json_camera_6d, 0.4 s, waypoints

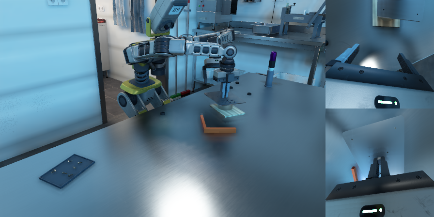R 293 -66 1229, 0 92 40, 96 -12 27, 8. L 292 -150 1403, 6 100 0, -99 6 -13, 110. Base. Camera 521, 0 -92 -40
{"right": {"position": [0.293, -0.066, 1.229], "rotation": [-0.291, -0.383, 0.876, 0.957, -0.118, 0.266], "gripper": 0.008}, "left": {"position": [0.292, -0.150, 1.403], "rotation": [0.134, -0.011, -0.991, -0.989, 0.059, -0.135], "gripper": 0.110}, "base": [0.000, 0.000, 0.000]}

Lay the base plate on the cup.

{"right": {"position": [0.317, -0.052, 1.255], "rotation": [-0.334, -0.376, 0.864, 0.942, -0.141, 0.303], "gripper": 0.000}, "left": {"position": [0.291, -0.150, 1.403], "rotation": [0.134, -0.011, -0.991, -0.989, 0.058, -0.135], "gripper": 0.110}, "base": [0.000, 0.000, 0.000]}
